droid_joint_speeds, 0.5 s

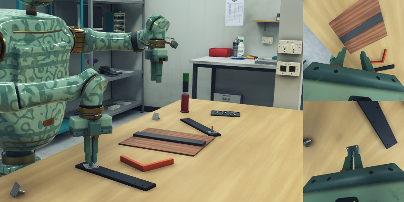R joints 71 44 -66 100 111 -119 -50, 503 -238 102, -1 0 -100, 63 77 -1, 7. L joints 91 64 -65 116 144 -135 -30, 438 312 254, -1 -1 -100, 74 -67 0, 44. Torso joints 276. Base. Camera 1165 -1198 502, -43 88 -20, 89 45 2

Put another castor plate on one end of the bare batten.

[0.11, -0.65, 0.01, -0.65, -0.12, -0.08, -0.73, 1.00, 0.00, 0.00, 0.00, 0.00, 0.00, 0.00, 0.00, 0.60, 0.000, 0.000, 0.000, 0.000]
